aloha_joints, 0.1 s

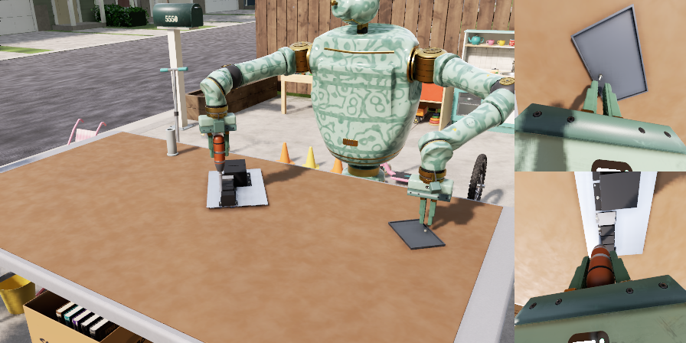R joints 90 34 -74 69 117 -117 28, 616 -252 161, 2 1 -100, -71 70 0, 35. L joints 91 60 -103 93 107 -81 -117, 499 372 35, 0 -1 -100, 11 -99 1, 11. Torso joints 268. Base. Camera 1736 634 662, -77 -51 -37, -54 84 -3
[1.586, 1.052, -1.798, 1.615, 1.875, -1.421, -2.034, 0.10, 1.566, 0.585, -1.283, 1.209, 2.044, -2.043, 0.481, 0.32, 0.268, 0.000, 0.000, 0.000]

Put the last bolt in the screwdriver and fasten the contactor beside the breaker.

[1.586, 1.050, -1.798, 1.613, 1.876, -1.422, -2.034, 0.10, 1.556, 0.585, -1.282, 1.206, 2.035, -2.034, 0.473, 0.00, 0.268, 0.000, 0.000, 0.000]
